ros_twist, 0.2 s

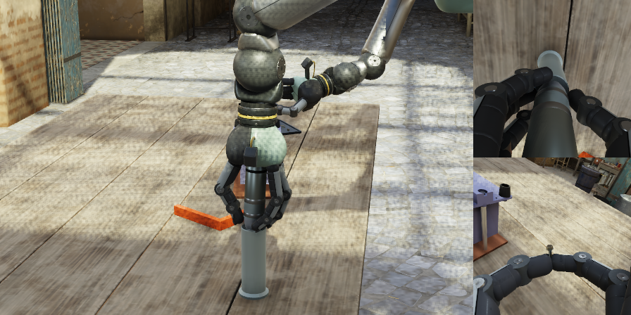R 489 -215 130, 77 60 -23, 64 -68 36, 0, tips 0 -8 128, 23 93 137, 0 5 130, -23 89 139. L 392 543 133, 3 4 -100, 100 0 3, 30, tips 0 24 145, 23 -9 147, 0 -23 147, -23 -10 147. Camera 193 1647 568, 19 -94 -29, -98 -20 -1

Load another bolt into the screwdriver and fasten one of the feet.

right_twist: {linear: {x: 0.000, y: 0.000, z: 0.000}, angular: {x: 0.00, y: 0.00, z: 0.00}}
right_gripper: {position: 0.000}
right_thumb: {thumb_x: 0.000, thumb_y: 0.000, thumb_z: 0.000}
right_index: {index_x: 0.000, index_y: 0.000, index_z: 0.000}
right_middle: {middle_x: 0.000, middle_y: 0.000, middle_z: 0.000}
right_ring: {ring_x: 0.000, ring_y: 0.000, ring_z: 0.000}
left_twist: {linear: {x: 0.000, y: 0.000, z: 0.000}, angular: {x: 0.00, y: 0.00, z: 0.00}}
left_gripper: {position: 0.027}
left_thumb: {thumb_x: 0.000, thumb_y: -0.013, thumb_z: -0.003}
left_index: {index_x: 0.000, index_y: 0.007, index_z: 0.000}
left_middle: {middle_x: 0.000, middle_y: 0.006, middle_z: -0.005}
left_ring: {ring_x: 0.000, ring_y: 0.009, ring_z: 0.000}
